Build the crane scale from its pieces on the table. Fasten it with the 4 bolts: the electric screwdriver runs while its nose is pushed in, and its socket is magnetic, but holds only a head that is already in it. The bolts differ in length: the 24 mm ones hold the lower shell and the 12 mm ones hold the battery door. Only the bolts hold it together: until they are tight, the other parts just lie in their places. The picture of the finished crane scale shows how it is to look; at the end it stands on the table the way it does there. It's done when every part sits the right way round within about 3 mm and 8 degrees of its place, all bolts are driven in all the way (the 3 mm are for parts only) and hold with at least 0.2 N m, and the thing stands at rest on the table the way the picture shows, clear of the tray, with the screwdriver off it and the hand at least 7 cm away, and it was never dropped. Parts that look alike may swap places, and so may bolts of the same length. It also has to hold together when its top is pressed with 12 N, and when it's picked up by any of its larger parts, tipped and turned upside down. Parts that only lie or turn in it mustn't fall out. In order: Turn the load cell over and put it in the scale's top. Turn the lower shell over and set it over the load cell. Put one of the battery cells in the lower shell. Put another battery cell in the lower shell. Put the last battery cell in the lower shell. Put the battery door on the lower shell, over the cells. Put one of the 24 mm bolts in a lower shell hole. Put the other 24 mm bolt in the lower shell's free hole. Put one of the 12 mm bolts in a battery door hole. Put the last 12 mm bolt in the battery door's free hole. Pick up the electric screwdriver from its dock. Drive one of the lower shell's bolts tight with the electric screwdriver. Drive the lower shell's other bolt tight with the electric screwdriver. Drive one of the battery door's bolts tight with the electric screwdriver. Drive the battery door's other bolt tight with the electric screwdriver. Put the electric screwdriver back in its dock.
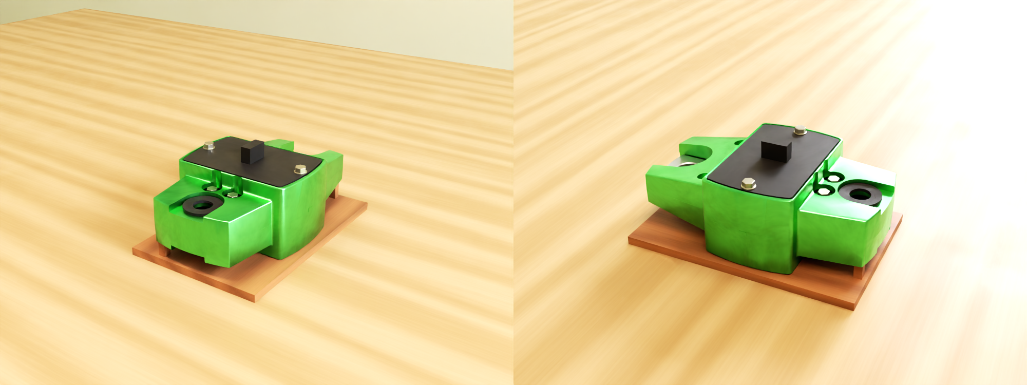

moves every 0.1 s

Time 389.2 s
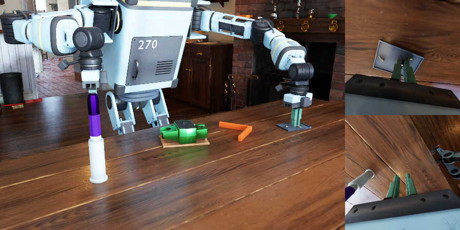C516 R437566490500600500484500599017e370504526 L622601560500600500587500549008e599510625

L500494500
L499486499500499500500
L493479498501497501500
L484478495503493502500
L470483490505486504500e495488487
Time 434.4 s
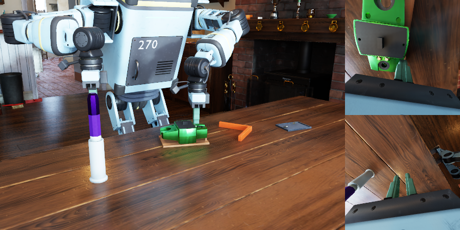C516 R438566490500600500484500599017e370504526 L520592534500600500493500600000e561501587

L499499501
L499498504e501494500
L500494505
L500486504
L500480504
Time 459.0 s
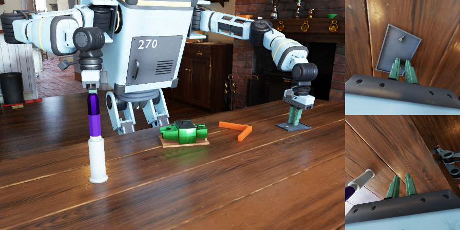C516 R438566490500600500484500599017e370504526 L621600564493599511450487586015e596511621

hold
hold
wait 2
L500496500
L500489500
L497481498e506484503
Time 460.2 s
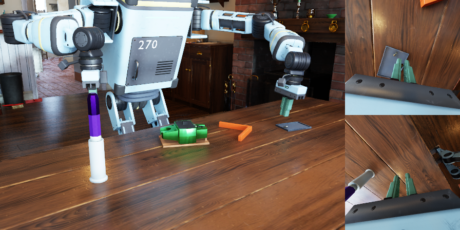C516 R438566490500600500484500599017e370504526 L607589558487599506451488586008e599502623

L452491475495501506500
L453493476495501507500
L453493475495500507500e493499488
L454493476495500506500
L453492476495501506500
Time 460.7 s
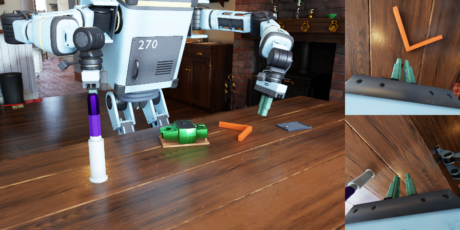C516 R438566490500600500484500599017e370504526 L581584544476597497453491588008e596501617

L453492478495501506500
L453492478495500506500e490500486
L454492478495500506500
L454492476495501507500
L454493475495501507500e485504482
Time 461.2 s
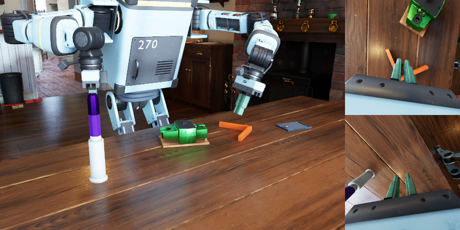C516 R438566490500600500484500599017e370504526 L555580532465593489455494589008e589503609

L454493474495500506500
L453491474494500506500
L453490475494500506500
L452490477495500506500e478503482
L452491478495500506500
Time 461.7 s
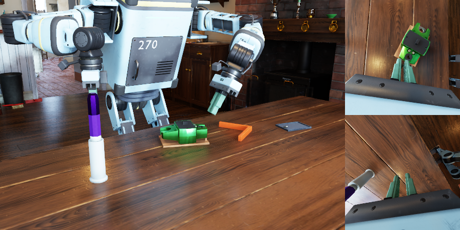C516 R438566490500600500484500599017e370504526 L529575519454587481456497590008e579505599

L452492478495501506500
L458494481496501506500
L466493483496500505500
L476495488497500503500e487501491
L486497493498500502500
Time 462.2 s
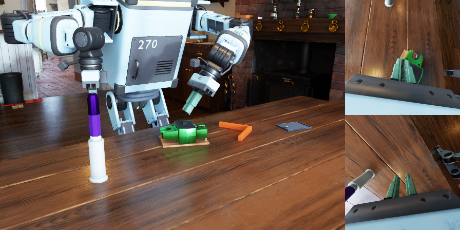C516 R438566490500600500484500599017e370504526 L508572509446581475457499590008e567508591

L493498496
hold
hold
hold
hold
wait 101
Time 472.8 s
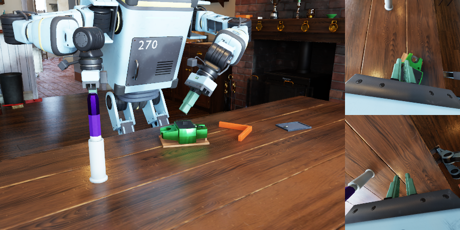C516 R438566490500600500484500599017e370504526 L507571508445580475457499590008e566508590

L501502500498500504500
L502505501495500510500
L503508502492500517500
L504510501490500522500
L505512502488500524500
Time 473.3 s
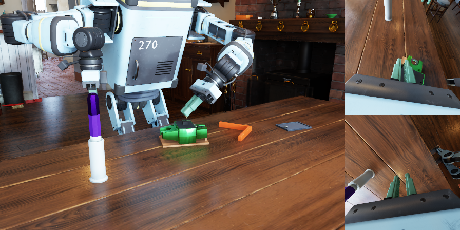C516 R438566490500600500484500599017e370504526 L508574508429562467457499590008e571522597

L506511503488500524500
L506512502490499521500
L504512502492499517500
L501510501495500510500
L500508500
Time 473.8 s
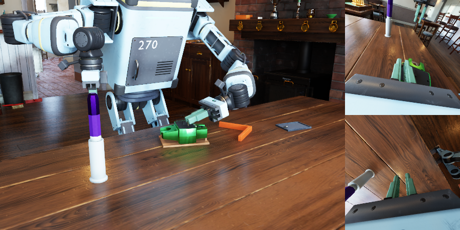C516 R438566490500600500484500599017e370504526 L510580509414529459457500590008e566543606

L499505500
L500506500
L500504500
hold
hold
hold
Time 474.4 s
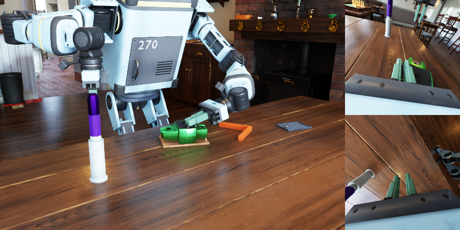C516 R438566490500600500484500599017e370504526 L510582509413528459457500590008e564544605

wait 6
L501502500
L500502499
L499503499
L499502500
L499502501
L500502502
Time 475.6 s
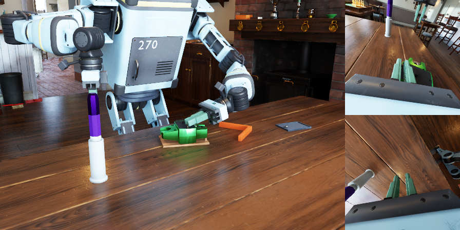C516 R438566490500600500484500599017e370504526 L510582509413528459457500590008e564544605

L500503502
L501503502
L502503501
hold
L502502500
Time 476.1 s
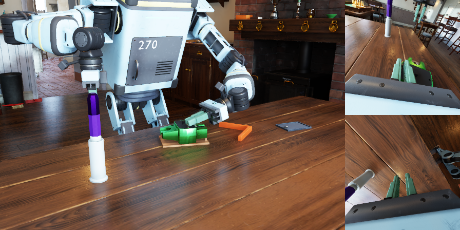C516 R437566490500600500484500599017e370504526 L510582510413528459457500590008e564544606

L503502499
L503503498
L502502497
hold
L500502498
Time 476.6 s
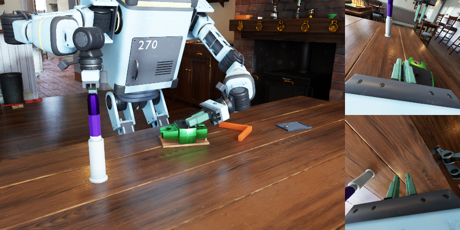C516 R438566490500600500484500599017e370504526 L511582509413528459457500590008e564543605

hold
L498502499
L497502499
L496502500
L496503501
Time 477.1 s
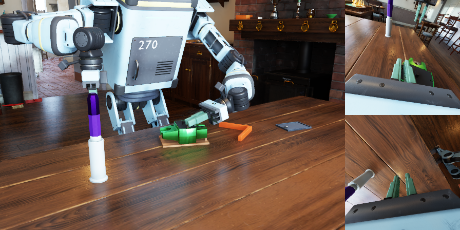C516 R438566490500600500484500599017e370504526 L510582509414529459457500590008e564543605

L497502502
L498502503
L498503503
L500503503
L501502503
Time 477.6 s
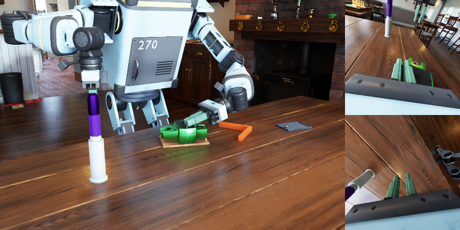C516 R438566490500600500484500599017e370504526 L509582510414528458457500590008e564544606

L501502503
L502502502
L503502502
L504503501
L503502500
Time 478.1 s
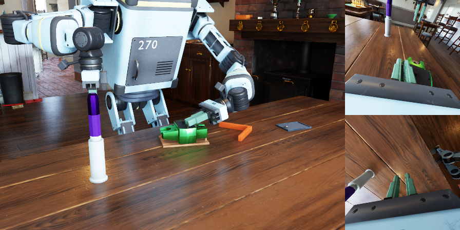C516 R437566490500600500484500599017e370504526 L510582510413528459457500590008e565544606

L501502499
L500502500
hold
L500501500
L501502500
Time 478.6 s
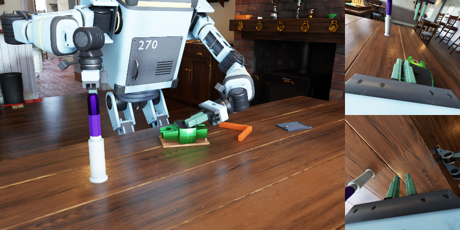C516 R438566490500600500484500599017e370504526 L510583510414529459457500590008e564544606

L500503500
L500503500
L500502500500500499500
L500503500
L501504500501500499500
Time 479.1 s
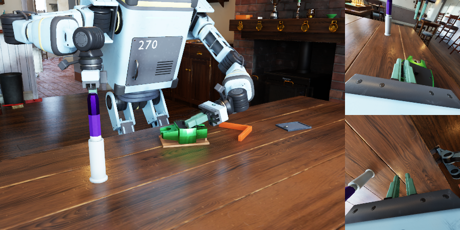C516 R438566490500600500484500599017e370504526 L510583510414529459457500590008e564544606

hold
hold
hold
L500503500
hold
L500500500500500500500
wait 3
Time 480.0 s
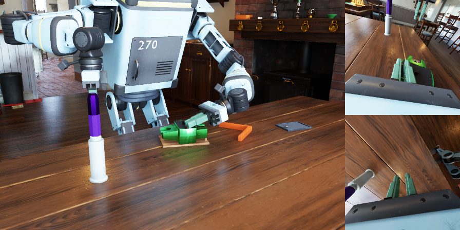C516 R438566490500600500484500599017e370504526 L510583510414529459457500590008e564544606

hold
hold
hold
hold
hold
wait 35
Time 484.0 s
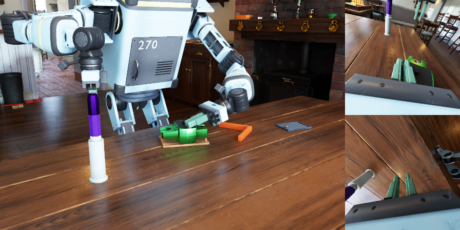C516 R438566490500600500484500599017e370504526 L510583510414529459457500590008e564544606

L500500500500500500514
L500500500500500500508
hold
hold
hold
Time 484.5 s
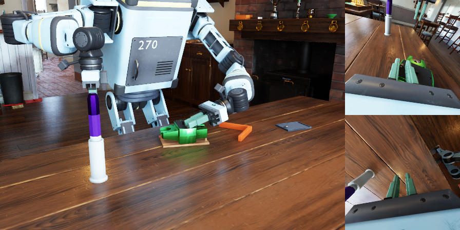C516 R438566490500600500484500599017e370504526 L510583510414529459457500590016e564544606

L502494500
L505488501501500499500
L509484503503500494500
L512483506506500488500
L516481509508500483500
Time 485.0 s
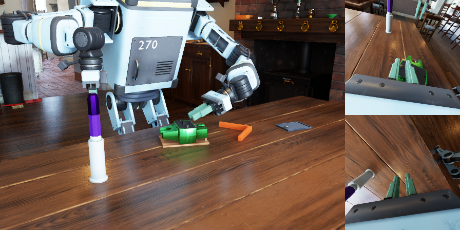C516 R438566490500600500484500599017e370504526 L514577511417539461457499590016e572538607

L517481510509500482500
L512487506506500488500
L505496502502501495500
hold
L500499500500500500500
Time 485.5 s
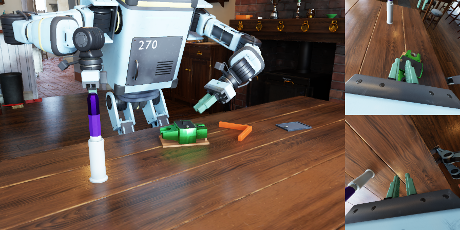C516 R438566490500600500484500599017e370504526 L519572514426557465457500590016e580527606

hold
hold
hold
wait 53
L500500500500500500503
L505502503502502496500
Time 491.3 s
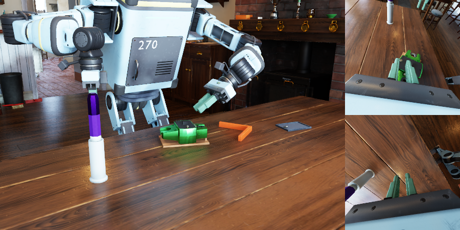C516 R438566490500600500484500599017e370504526 L519572514426557465457500590019e580527607

L514504507505504490496
L524505512507506482500e506470492
L532507516510509476500
L536506518510510473500
L537507519508511472500
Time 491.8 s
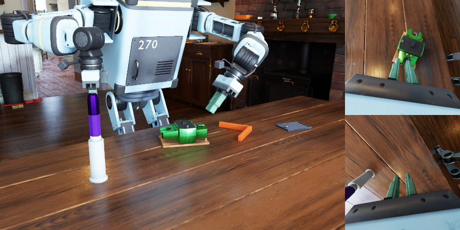C516 R438566490500600500484500599017e370504526 L532575521447583483469500595015e582512603

L536505518506514475500
L534504517505517479500e498479494
L531505515503520482500
L528504514501524486500
L524504513500527491500
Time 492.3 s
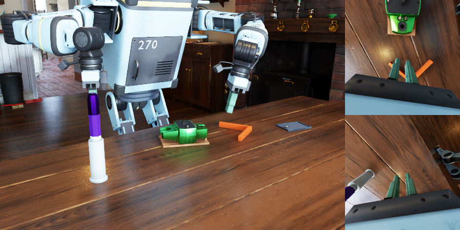C516 R438566490500600500484500599017e370504526 L550577530479598500504501600015e582503601

L522505512500529494500
L520506511500531497500
L520505511500532498500e504499504
L519505511499532498500
L519505510499532499500
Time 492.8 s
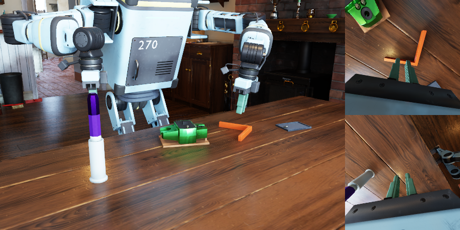C516 R438566490500600500484500599017e370504526 L561580536489599508558500581015e585503603

L520506510499532499500
L521505509499532499500
L520505509499532499500e507498507
L521505509498532499500
L520505509498532499500
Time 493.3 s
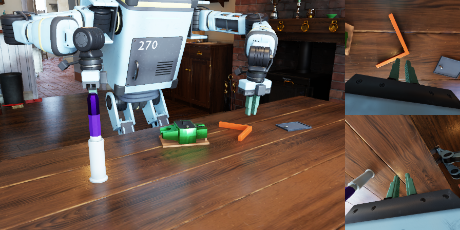C516 R438566490500600500484500599017e370505526 L572583541496599510594501533015e589504608

L521505509499532500500
L520506509499532500500e507499510
L520505508498532500500
L519504508498532500500
L519506509499532500500
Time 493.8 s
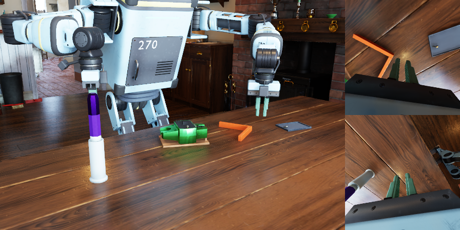C516 R437566490500600500484500599017e370504526 L583586546501600507596501473015e593504614

L519505509498532500500
L519505509498532501500e508499513
L519505509499532501500
L518504508499532501500
L518506509499532501500
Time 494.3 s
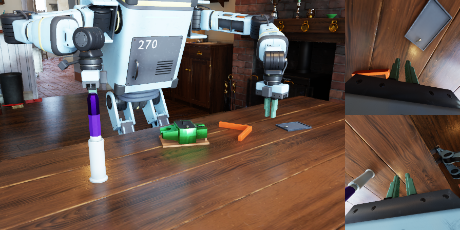C516 R437566490500600500484500599017e370504526 L594589550503600502564500423015e597505621

L519505509499532501500
L518505509500532502500e506501511
L517505509500532502500
L516504508499528501500
L515502506499523501500
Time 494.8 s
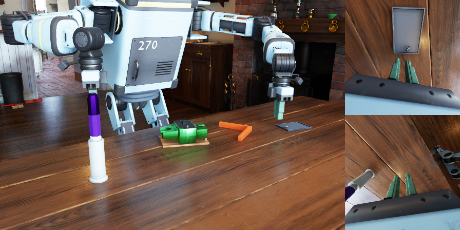C516 R438566490500600500484500599017e370505526 L604591555500600500511500401015e601507627

L510502505500516501500
L506502503500510500500
L503501502500505500500
hold
L500500500
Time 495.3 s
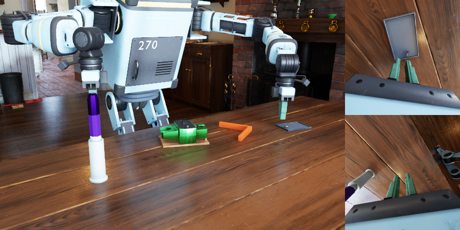C516 R438566490500600500484500599017e370505526 L607592557499600500493500400015e601508628

hold
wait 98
L502502499
L507505497500498500500
L511508495500496500500
L514510494500495499500
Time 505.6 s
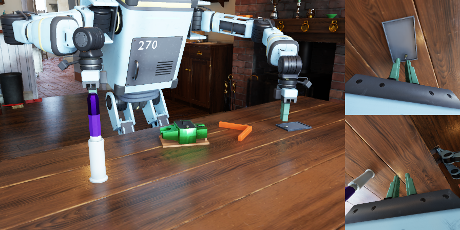C516 R438566490500600500484500599017e370505526 L609594555500600500496500400015e600509626

L512512495500495499500
L508512497
L503511498500499500500e494504492
L501510499
L500507499
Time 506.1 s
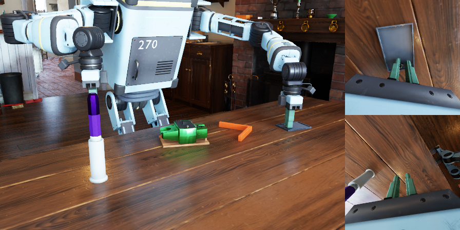C516 R438566490500600500484500599017e370504526 L613600554500600500501500400015e597513622

hold
hold
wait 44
L500501500500500500485
hold
hold
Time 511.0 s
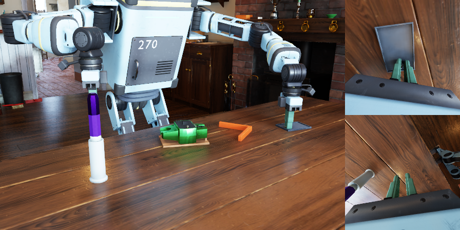C516 R438566490500600500484500599017e370504526 L613601554500600500501500400008e597513622

hold
L500497499
L501490499
R500500500 L498483499500497499500
L493479499500493499500
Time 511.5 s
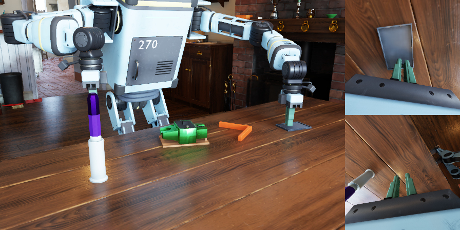C516 R438566490500600500484500599017e370504526 L613597553501600500503500400008e598511623

L484481498501486498500
L475486496501476496500
L468491494502470495500e497489490
L467493493502469494500
L467494493503469495500
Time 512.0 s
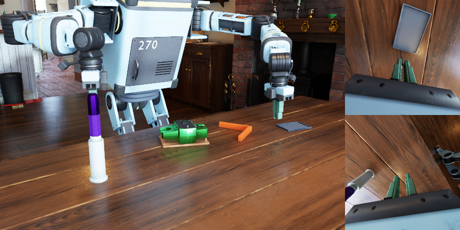C516 R438566490500600500484500599017e370505526 L599590551508600504545500411008e597505620

L467494493504468495500
L466494494504468496500e484496477
L465493494504468496500
L466493494505468497500
L466496495506468498500
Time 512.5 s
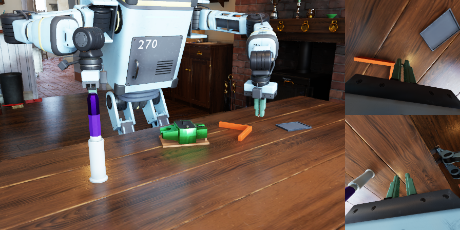C516 R437566490500600500484500599017e370504526 L580586548509598518588501452008e589504609

L466494493506468498500e481501479
L465494494506469499500
L464493494506469499500
L464492493506468500500
L463493493506468501500
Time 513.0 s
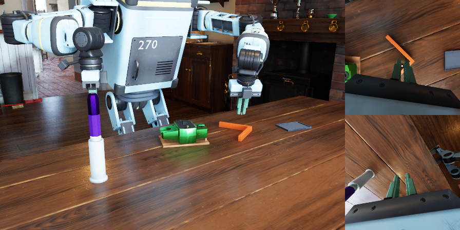C516 R438566490500600500484500599017e370504526 L561582544496595531599501510008e579506599

L463495493506468502500e486503489
L463495492505469502500
L464494492505469502500
L463494492505468504500
L463494491504468505500
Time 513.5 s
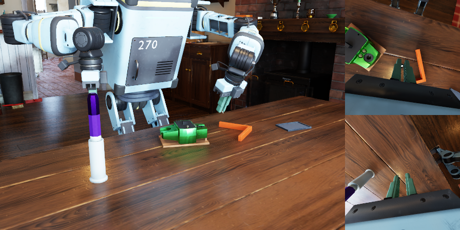C516 R438566490500600500484500599017e370504526 L541579540472591532576500565008e573508595

L462493490504468505500e501502501
L461493489503468505500
L461493489503468505500
L463493489502468506500
L465492489501469506500e509499507
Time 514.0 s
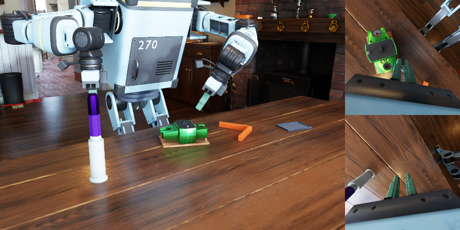C516 R437566490500600500484500599017e370504526 L520575535450585514526500596008e575510597

L465492488501469506500
L468493489500471506500
L473495491499475505500
L481496493499482504500e503492500
L489497496499489502500
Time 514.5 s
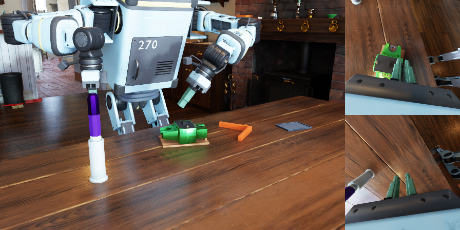C516 R438566490500600500484500599017e370505526 L504572529441580487478500598008e578507598

L495499498500494501500
L498499499
hold
hold
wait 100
L500501500500500501500
